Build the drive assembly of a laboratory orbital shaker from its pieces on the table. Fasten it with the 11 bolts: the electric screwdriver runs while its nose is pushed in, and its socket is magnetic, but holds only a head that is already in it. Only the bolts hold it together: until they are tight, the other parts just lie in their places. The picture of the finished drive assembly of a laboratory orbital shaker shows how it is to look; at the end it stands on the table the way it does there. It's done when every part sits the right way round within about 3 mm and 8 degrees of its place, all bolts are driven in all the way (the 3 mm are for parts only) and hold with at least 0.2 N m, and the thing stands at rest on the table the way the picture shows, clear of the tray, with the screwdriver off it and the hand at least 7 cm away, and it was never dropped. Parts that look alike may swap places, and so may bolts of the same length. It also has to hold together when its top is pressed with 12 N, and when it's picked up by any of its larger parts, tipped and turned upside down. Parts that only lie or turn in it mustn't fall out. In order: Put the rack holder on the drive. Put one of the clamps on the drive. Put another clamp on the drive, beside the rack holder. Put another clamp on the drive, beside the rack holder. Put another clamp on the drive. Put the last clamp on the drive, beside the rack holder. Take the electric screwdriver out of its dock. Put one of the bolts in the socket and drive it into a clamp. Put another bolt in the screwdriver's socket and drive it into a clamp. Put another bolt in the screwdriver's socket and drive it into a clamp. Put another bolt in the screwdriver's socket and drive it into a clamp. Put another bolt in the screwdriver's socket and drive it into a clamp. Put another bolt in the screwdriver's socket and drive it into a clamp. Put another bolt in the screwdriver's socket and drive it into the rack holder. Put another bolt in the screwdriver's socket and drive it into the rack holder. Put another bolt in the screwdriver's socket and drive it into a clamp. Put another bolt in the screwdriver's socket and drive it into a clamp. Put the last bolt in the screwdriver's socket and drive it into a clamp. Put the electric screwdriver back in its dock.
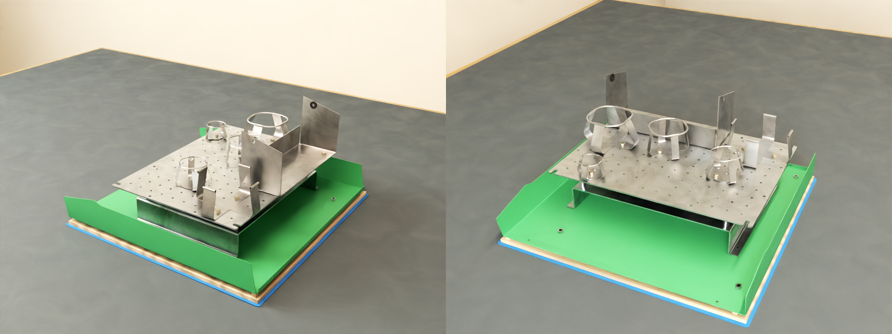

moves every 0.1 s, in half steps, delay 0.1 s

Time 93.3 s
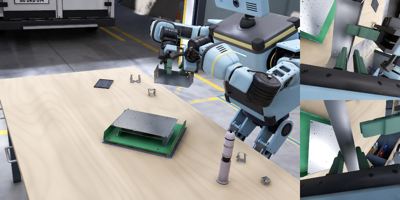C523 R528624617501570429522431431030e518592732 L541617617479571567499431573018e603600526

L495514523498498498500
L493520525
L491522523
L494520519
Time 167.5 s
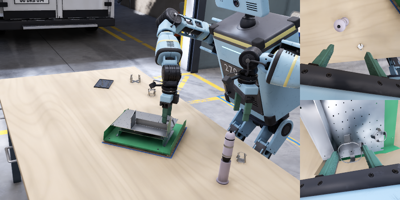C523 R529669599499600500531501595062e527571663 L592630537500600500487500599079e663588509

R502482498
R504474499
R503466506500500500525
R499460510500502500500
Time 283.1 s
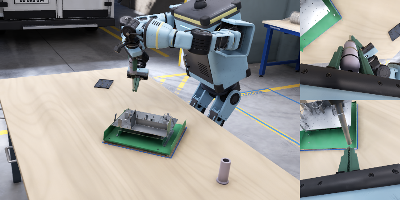C523 R490665670490565425401499513002e471602780 L487628655504593536456469585036e559583615

L505498507
R500498500 L503500504
L500502502
L501504504
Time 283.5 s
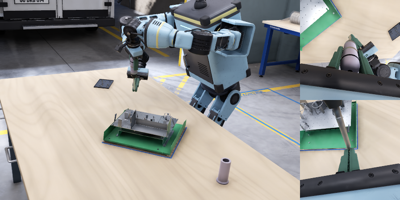C523 R490665670490565425401499513002e471602780 L488628656504593536456469585036e560583615

hold
L500502500
hold
hold
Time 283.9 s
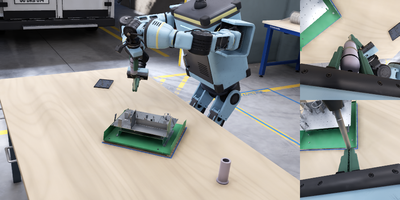C523 R490665671490566425401499513002e471602780 L488629656505593536456469585036e559584615

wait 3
L500502502
L501504504
L501508506
L503510506
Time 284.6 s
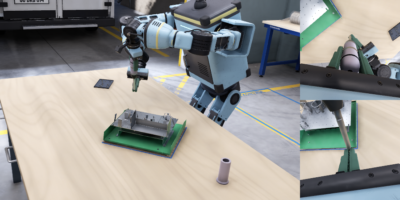C523 R490666671490566426401499513002e471602779 L488629656504593536456470585036e559584615

L503510506
hold
L501508504
L501506506
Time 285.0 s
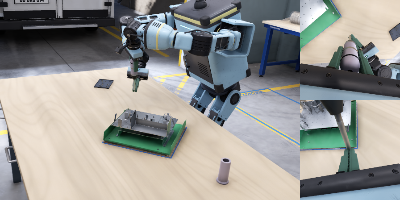C523 R490666671489566426401499513002e471602779 L488630657505593536456470585036e560584615

hold
hold
L501502504
L501500504
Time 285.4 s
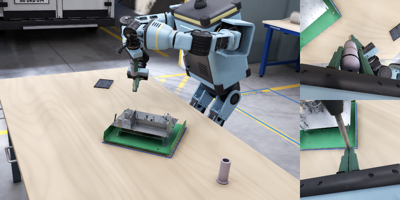C523 R490666671489566426401499514000e471602779 L488630657504593535456470585036e559584615

L502496502
L500496500
L500496500
hold
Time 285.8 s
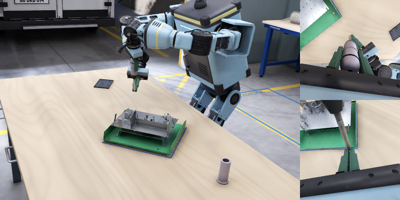C523 R490665671489566425401499513002e471602779 L488629656505593535456470585036e559584615

hold
hold
L500500502
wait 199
R500500500498500500514
R500500500498500500510
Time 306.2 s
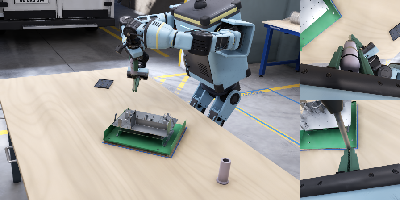C523 R490665671489565425401499513002e471602780 L488629656505593535456470585036e559584615

R502498500500500500500
R502498498
hold
hold
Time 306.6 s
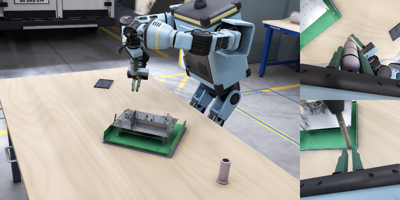C523 R490665670489565425401499513012e471602779 L488629656505593536456470585036e559584615

hold
hold
hold
R501496508 L500492498
R502488514500500500497 L499486494e502488500
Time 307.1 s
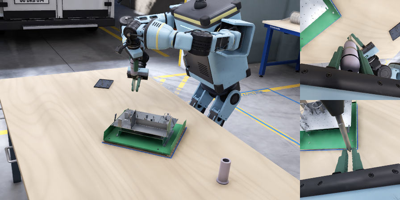C523 R490665671489565425401499513012e471602780 L488629656505593536456469585036e560584615

R499482522500502498500 L496480486
R496480531501504496500e493476527 L493478475498500500500
R489490540505508489500 L490480457492500501500
R478502547508516483500 L486484441488498502500
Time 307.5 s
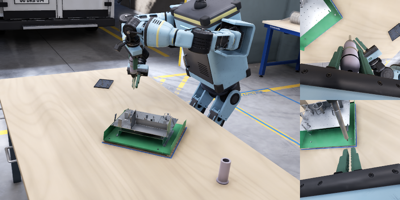C523 R489661677489567426401503516007e470598786 L487625651504594534456471585036e559581615

R468514561513524474500e496484545 L482490426484498500500
R461518574516532466500 L477490416482498500500
R455522587517538461500e500476563 L476488408482498502500
R452526595519540461500 L479486406482500502500
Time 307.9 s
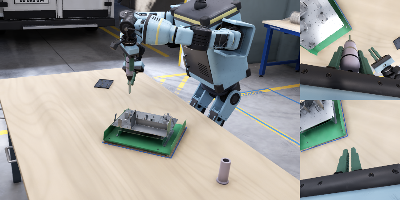C523 R481665693491576436411522540007e469595798 L482623633503598522455482587036e557578617

R448526596519542463500 L481492406480500503500
R446526594521544463500e507482556 L482502408480498503500
R444526594522546465500 L480514412482498502500
R446524592522548469500 L477526420484498502500
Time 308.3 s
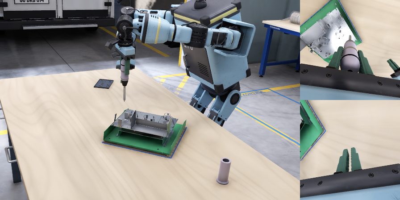C523 R469670713495587451437535569007e471591811 L478624613501600509455493589036e553578622

R446528598522548471500e510494545 L481538434486498500500
R444528598523548473500 L487542451488500500500e475518523
R446528598523550475500 L494546471492500501500
R448524594523552479500 L496542488
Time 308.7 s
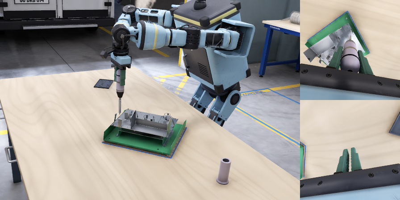C523 R458676735498594467475532592007e474590820 L475632602501600500454500589036e548582626

R450528597526552480500 L502540498
R448522598526552482500 L500522498
R448518596524552485500 L500508500
R450520591524550487500e503498506
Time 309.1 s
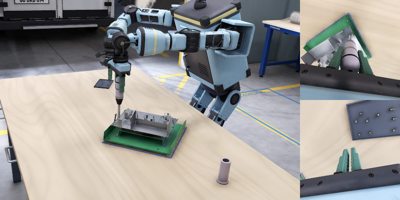C523 R447681755502599485517515597007e476591825 L475639602501600500454500589036e548585625

R457518574521542491500
R467514555517534494500
R480520535511522494500
R488528520506512497500
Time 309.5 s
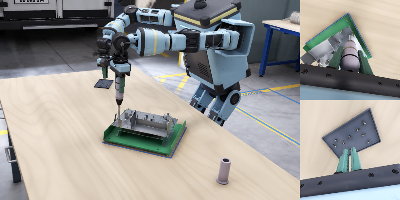C523 R439685768506600496542501591007e476592825 L475639602501600500454500589036e548585625

R493528509
R496522503502502502500
R500512498
R500504500500500500500
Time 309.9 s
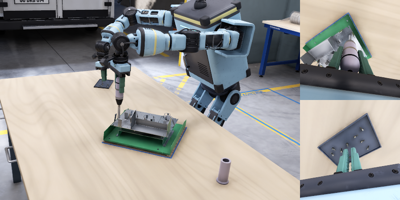C523 R439690769506600498544500590007e475594823 L475639602501600500454500589036e548585625

R500500500
R500500500
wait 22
R500504500
R498512498 L502498498
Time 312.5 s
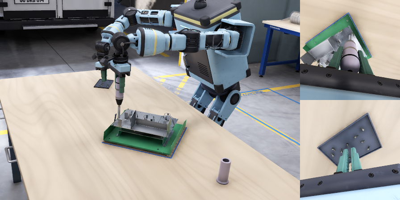C523 R438690769506600497544500590007e475595823 L475639602501600500454500589036e548585626

R497514496 L502500498
R497512496 L500502498
R498512498 L500502500
R500512500500500500503 L500502502
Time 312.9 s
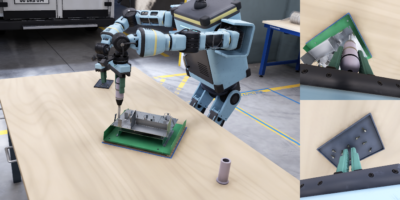C523 R438693768506600497544500590007e474597821 L475639601501600500454500589036e548585626

R502506500500500500503
R500502500 L500500500
R500500500500500500497
hold
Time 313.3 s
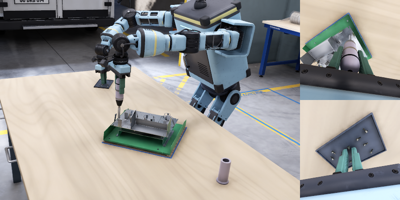C523 R438694768506600497544500590010e474597821 L475640601501600500454500589036e548586625

R498500502
R494500503
R494502503
R496502501
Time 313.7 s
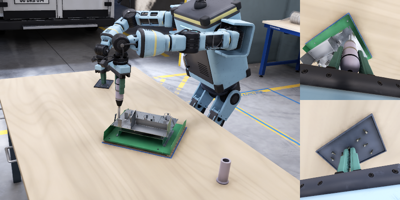C523 R437694769506600497544499590005e474597820 L475640601501600500454500589036e548586625

R498502500
hold
hold
R500500500500500500495
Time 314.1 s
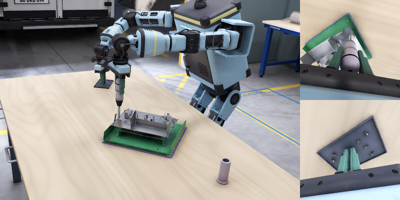C523 R437695769506600497544499590005e474597820 L475640601501600500454500589036e548586625

hold
hold
hold
hold
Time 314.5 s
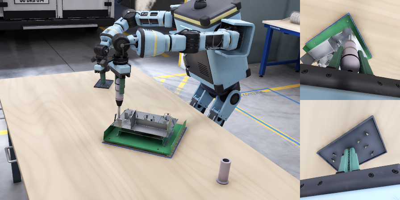C523 R437695769506600497544499590002e474597820 L475640601501600500454500589036e548586625

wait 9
L500500500
L502500500
L502502502
hold
L500502502
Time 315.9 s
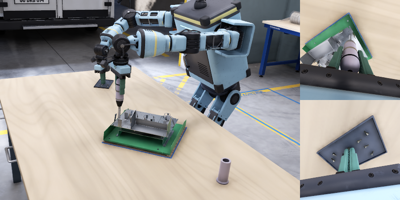C523 R437695769506600497544499590002e474597820 L476641601501600500454500589036e548586625

hold
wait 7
L498498502
hold
hold
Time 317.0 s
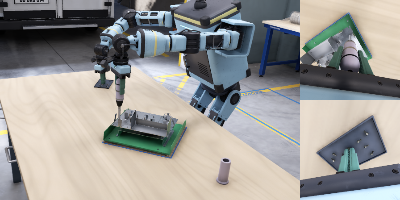C523 R437695769506600498544499590002e474598820 L475641602501600500454500589036e548586625

L500498500
L500500500
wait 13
R500498500 L500502500
R500490500 L500504500
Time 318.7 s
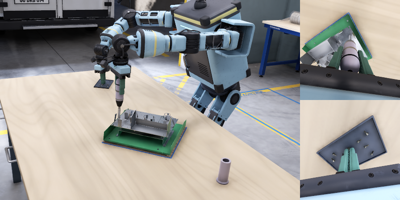C523 R437695769506600497544499590002e474597820 L475641602501600500454500589036e548586625

R502484498498498502500 L500508500
R505480491498494502500 L502512500
R509482479496488503500 L502514500
R519484457490480503500e497488496 L500514500
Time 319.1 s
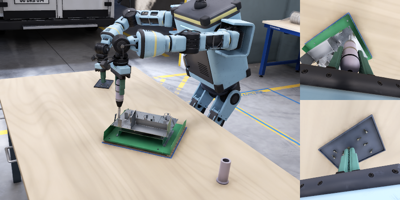C523 R438691767505600496541501591002e475595822 L476641602500600500454500589036e549586625

R526486440485470506500
R536482423481460509500 L500512500
R545478411479452511500
R550476405478450513500
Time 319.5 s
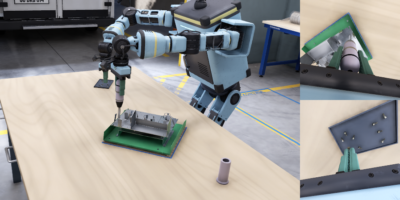C523 R444688753502599486517514598002e474594820 L476642602501600500454500589036e549587625

R552476402476450515500e493494479
R554476402476450517500
R554474402479450521500
R550472405479450523500
